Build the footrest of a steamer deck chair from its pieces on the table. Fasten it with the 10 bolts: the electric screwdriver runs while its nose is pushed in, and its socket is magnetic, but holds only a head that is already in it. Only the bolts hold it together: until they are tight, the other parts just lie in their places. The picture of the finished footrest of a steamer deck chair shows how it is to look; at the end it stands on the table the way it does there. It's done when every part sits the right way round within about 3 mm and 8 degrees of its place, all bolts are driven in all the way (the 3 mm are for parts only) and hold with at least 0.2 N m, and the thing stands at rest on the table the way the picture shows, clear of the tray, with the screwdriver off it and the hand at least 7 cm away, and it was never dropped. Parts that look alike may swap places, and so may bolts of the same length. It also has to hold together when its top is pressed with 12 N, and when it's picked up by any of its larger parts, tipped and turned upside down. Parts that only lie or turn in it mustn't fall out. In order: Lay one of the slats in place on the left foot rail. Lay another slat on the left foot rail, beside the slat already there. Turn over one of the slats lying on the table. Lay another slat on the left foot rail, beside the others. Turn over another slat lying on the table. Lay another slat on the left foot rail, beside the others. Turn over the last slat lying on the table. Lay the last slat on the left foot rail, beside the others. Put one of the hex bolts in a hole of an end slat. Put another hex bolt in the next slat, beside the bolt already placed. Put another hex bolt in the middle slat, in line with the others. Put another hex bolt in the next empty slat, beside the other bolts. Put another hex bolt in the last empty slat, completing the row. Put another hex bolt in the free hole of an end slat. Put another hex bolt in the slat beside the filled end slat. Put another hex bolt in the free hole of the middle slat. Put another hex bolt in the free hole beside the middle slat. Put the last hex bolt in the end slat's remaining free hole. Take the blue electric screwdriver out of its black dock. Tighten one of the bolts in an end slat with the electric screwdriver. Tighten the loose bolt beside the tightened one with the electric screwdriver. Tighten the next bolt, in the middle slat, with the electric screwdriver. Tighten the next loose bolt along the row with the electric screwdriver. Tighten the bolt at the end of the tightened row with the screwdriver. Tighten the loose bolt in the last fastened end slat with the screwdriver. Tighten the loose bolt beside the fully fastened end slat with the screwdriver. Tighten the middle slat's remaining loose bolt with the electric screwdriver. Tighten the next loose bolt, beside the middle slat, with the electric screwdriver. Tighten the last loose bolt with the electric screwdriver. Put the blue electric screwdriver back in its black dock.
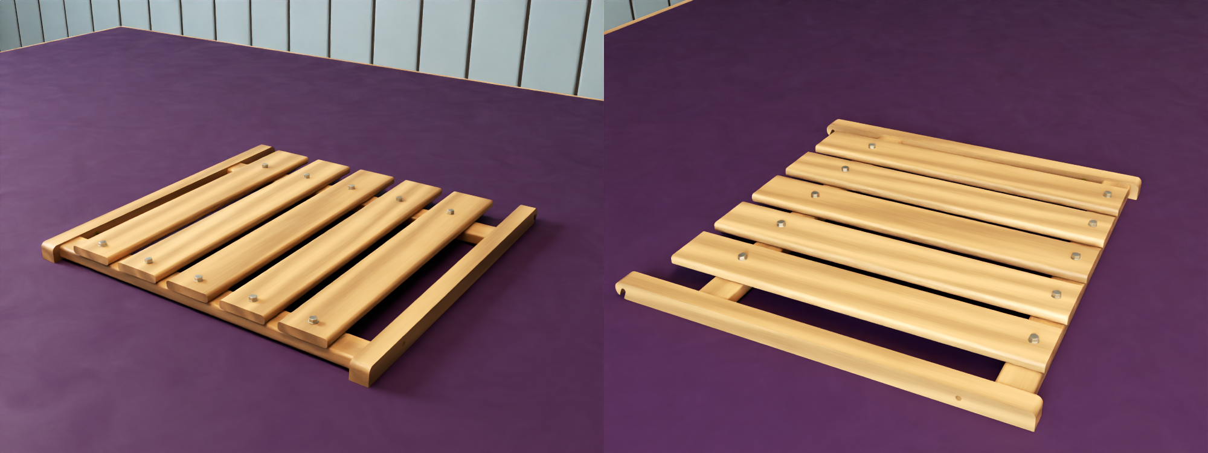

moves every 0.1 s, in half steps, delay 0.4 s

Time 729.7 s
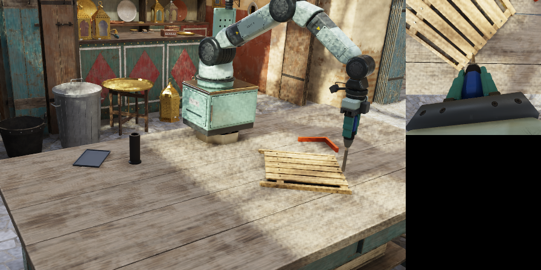C520 R633615584502600502569497572032e578516628

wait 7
R497502504
R492512511
R490518511
R493516505
R498512502
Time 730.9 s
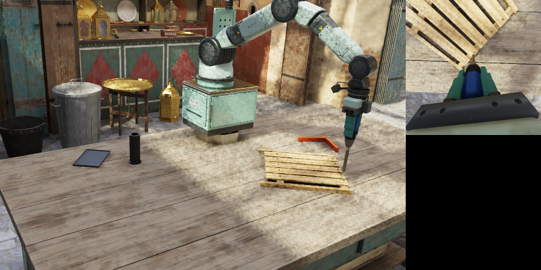C520 R634615584500600500569500572032e579516629

R500512502
R500512502
hold
hold
R500508500
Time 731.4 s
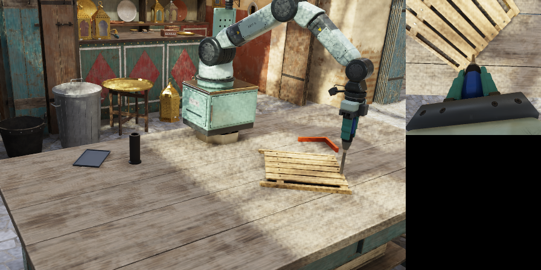C520 R632618586500600500569500572032e579516629

R500510500
hold
R500510502
hold
R500510502
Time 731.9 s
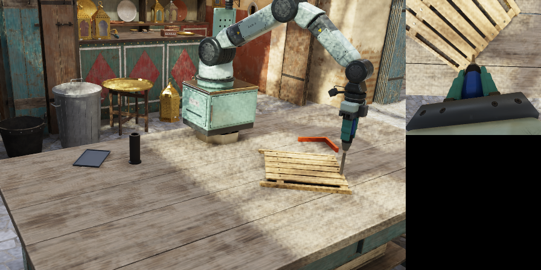C520 R632619586500600500569500572032e579516629

hold
R500510502
hold
R500510502
R500512500
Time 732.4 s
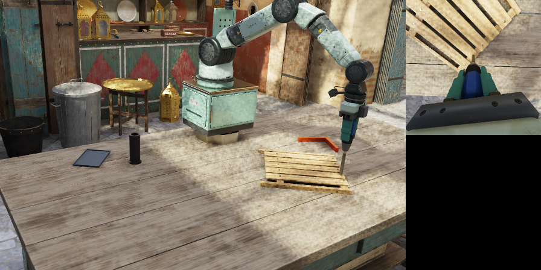C520 R632620586500600500569500572032e579516629

hold
hold
R500510502
hold
hold
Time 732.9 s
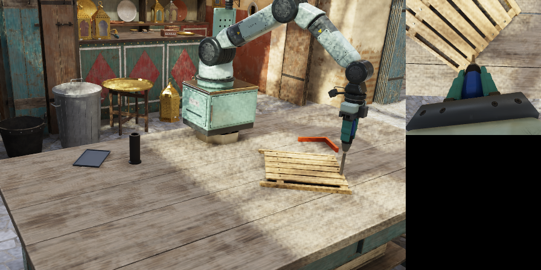C520 R632620586500600500569500572032e579517629

R500510502
R500512502
hold
hold
hold
